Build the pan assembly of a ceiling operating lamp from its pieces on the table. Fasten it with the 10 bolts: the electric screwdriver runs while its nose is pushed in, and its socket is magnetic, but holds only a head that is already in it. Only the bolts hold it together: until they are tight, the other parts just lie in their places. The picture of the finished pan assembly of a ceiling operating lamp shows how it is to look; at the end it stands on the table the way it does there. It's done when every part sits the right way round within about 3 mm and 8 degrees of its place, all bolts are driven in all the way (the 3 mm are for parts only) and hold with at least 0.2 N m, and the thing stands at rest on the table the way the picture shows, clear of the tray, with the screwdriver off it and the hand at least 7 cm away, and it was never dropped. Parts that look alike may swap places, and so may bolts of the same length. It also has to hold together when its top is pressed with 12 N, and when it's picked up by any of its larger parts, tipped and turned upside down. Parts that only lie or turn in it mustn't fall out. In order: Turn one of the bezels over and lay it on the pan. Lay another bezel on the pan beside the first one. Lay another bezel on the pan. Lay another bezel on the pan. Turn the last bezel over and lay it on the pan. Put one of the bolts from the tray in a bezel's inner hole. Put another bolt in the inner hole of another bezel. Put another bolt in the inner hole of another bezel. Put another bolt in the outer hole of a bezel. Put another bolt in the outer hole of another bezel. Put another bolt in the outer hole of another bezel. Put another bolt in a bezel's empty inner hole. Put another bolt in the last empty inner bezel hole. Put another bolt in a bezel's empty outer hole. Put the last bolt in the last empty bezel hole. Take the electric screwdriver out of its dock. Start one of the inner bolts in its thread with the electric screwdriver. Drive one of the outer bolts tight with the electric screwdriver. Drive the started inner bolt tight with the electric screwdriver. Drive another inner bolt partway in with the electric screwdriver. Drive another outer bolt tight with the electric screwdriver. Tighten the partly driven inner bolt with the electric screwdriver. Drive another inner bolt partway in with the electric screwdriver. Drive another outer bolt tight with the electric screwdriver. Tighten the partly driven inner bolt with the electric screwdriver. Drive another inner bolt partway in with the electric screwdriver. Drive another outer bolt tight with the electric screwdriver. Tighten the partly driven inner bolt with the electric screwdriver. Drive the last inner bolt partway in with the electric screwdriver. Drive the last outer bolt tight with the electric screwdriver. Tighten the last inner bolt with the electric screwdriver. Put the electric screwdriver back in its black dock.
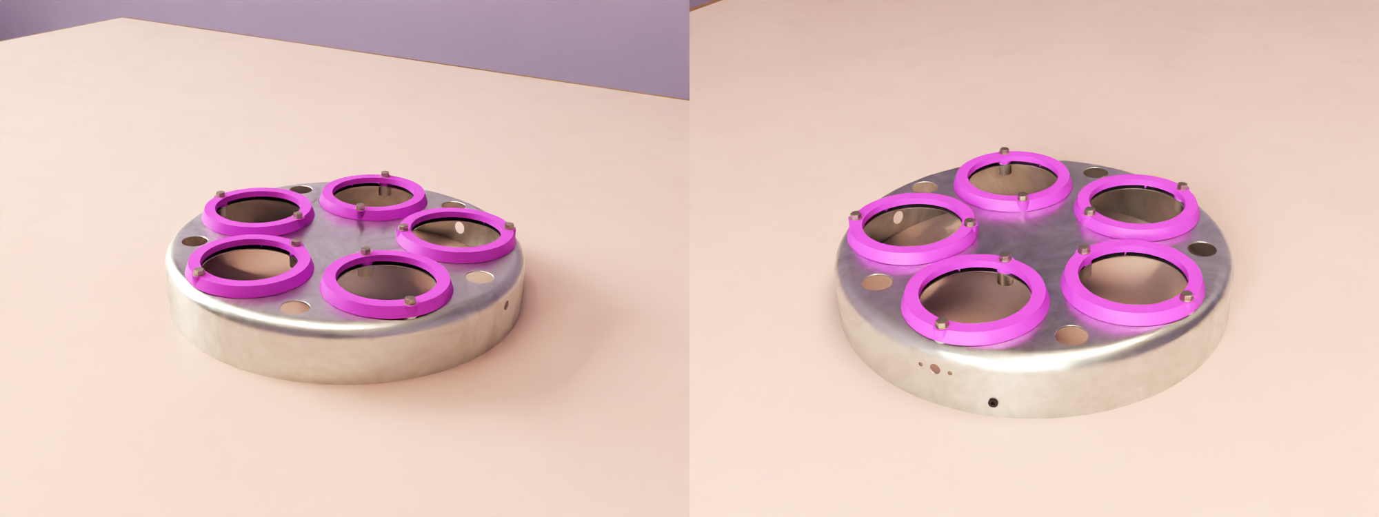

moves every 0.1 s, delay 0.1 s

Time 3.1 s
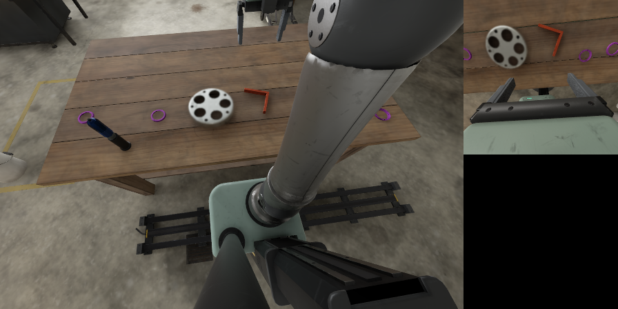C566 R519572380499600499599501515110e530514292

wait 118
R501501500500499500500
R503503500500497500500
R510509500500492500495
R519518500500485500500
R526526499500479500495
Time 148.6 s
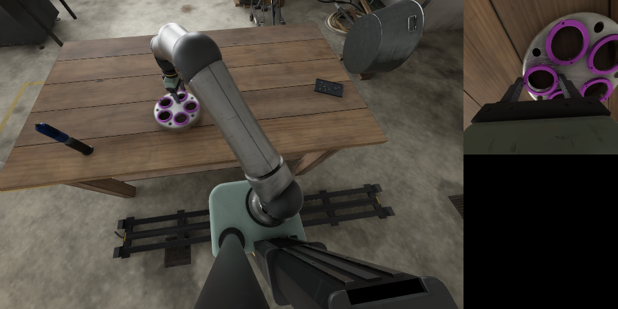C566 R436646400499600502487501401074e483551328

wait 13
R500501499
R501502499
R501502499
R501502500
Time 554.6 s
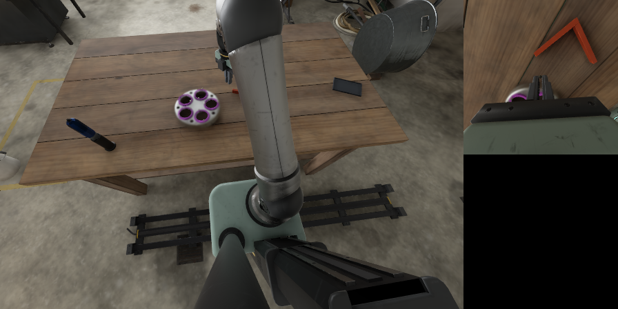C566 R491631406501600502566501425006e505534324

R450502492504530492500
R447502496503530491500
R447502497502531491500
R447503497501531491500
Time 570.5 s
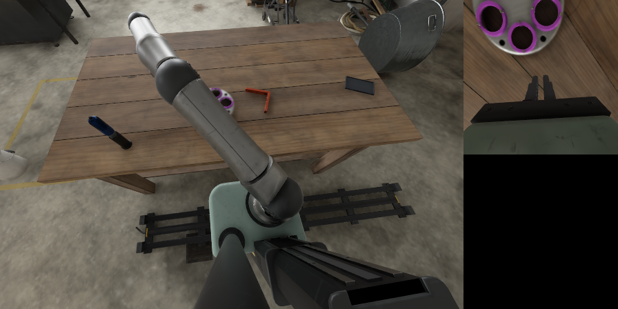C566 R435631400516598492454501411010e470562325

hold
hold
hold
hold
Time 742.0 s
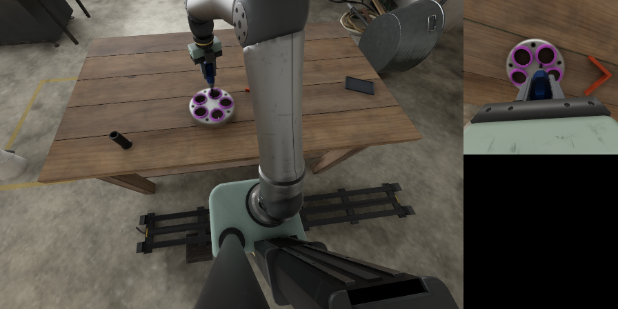C566 R475615394500600499588500548033e513528319

R500509499
hold
R500509500
hold
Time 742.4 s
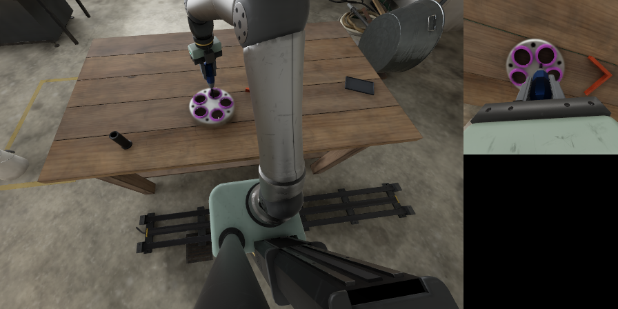C566 R475615394500600499588500548033e513528319

hold
R500510499
hold
R500509500
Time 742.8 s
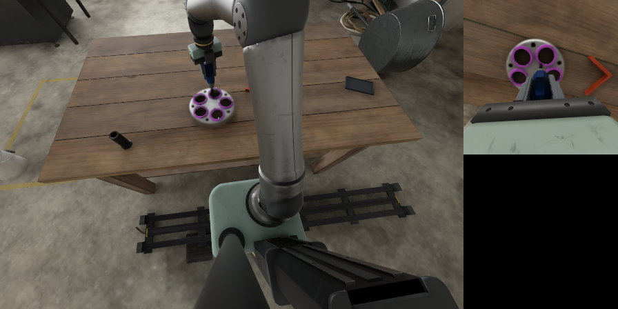C566 R475615394500600499588500548033e513528319

hold
R501510500
hold
hold
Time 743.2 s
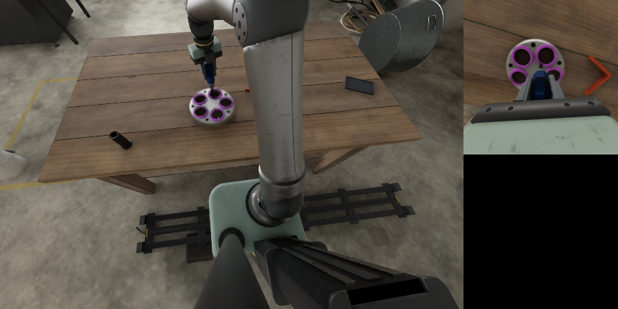C566 R475615394500600499588501548033e513528319

hold
hold
hold
hold
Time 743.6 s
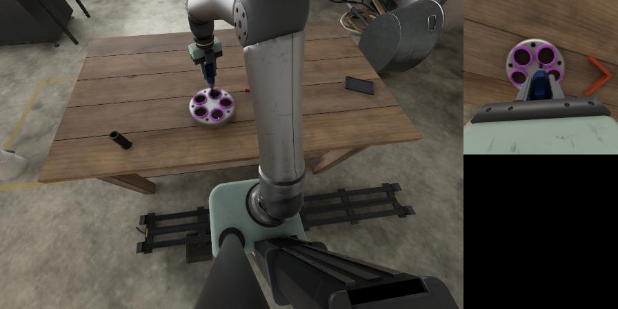C566 R475615394500600499588501548033e513528319

hold
R500510500
hold
hold
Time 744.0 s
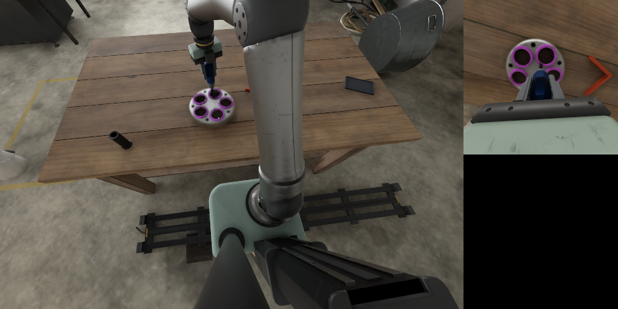C566 R475615394500600499588501548033e513528319

hold
hold
hold
hold
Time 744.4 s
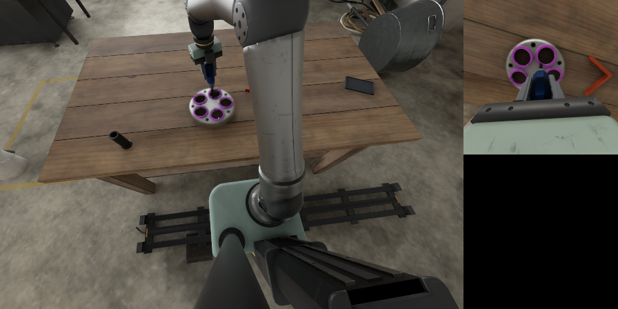C566 R475615394500600499588501548033e513528319

hold
hold
hold
hold
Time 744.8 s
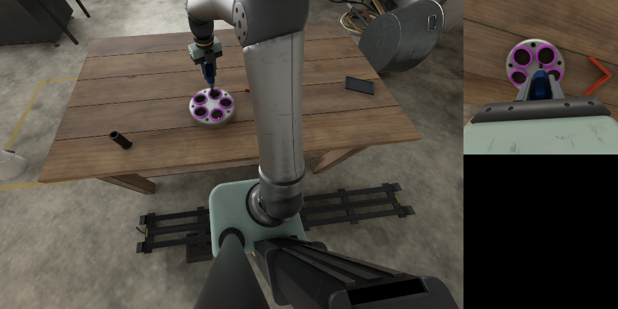C566 R475615394500600499588501548033e513528319

hold
hold
hold
hold
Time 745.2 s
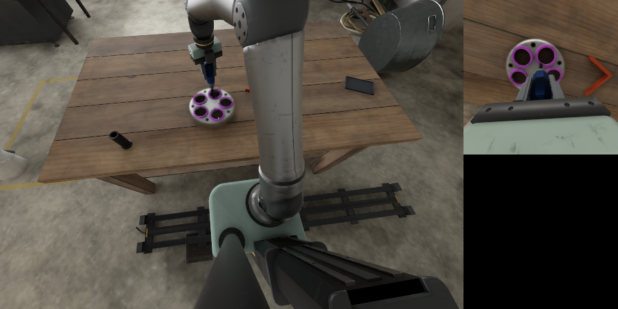C566 R475615394500600499588501548033e513528319

hold
hold
hold
hold
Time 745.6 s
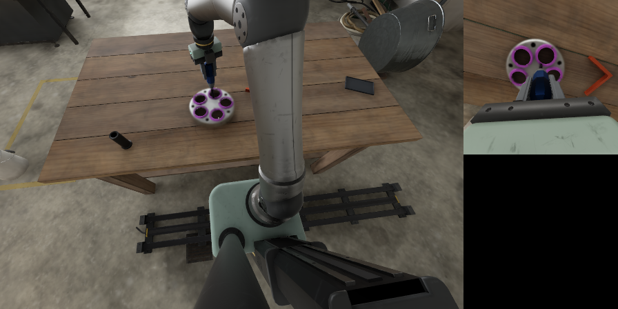C566 R475615394500600499588501548033e513528319

hold
hold
hold
hold
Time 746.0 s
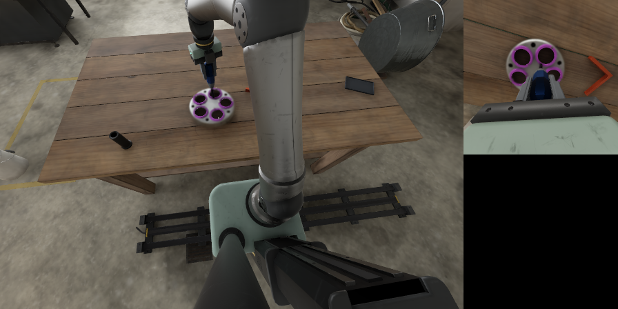C566 R475615394500600499588501548033e513528319

hold
hold
hold
hold
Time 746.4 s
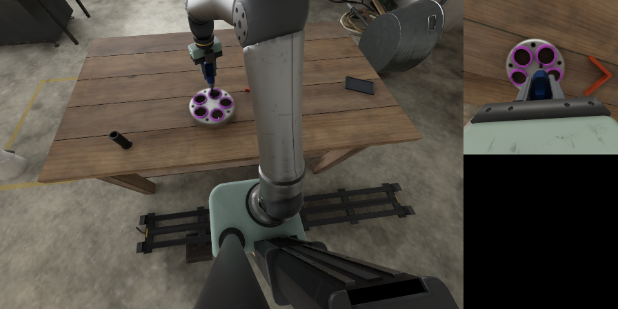C566 R475615394500600499588501548033e513528319

hold
hold
hold
hold
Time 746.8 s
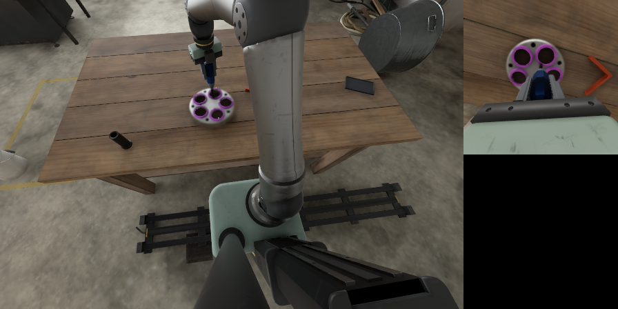C566 R475615394500600499588501548033e513528319

hold
hold
hold
hold
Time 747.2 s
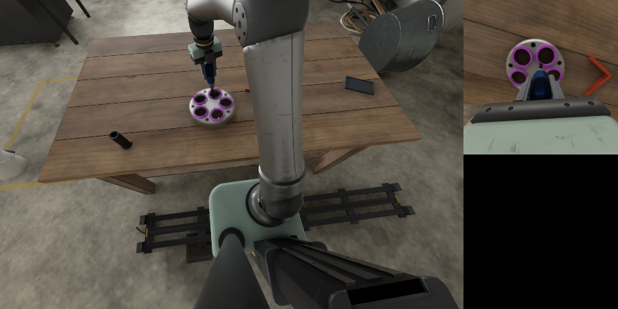C566 R475615394500600499588501548033e513528319

hold
hold
hold
hold
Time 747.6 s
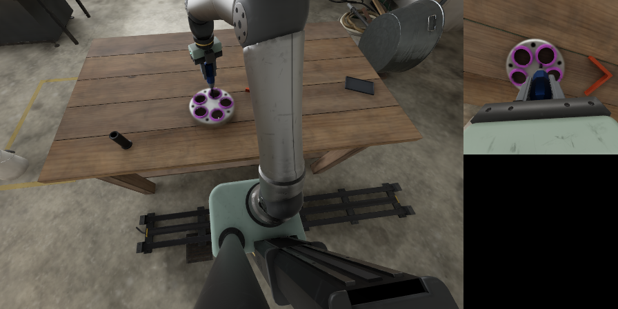C566 R475615394500600499588501548033e513528319

hold
hold
hold
hold
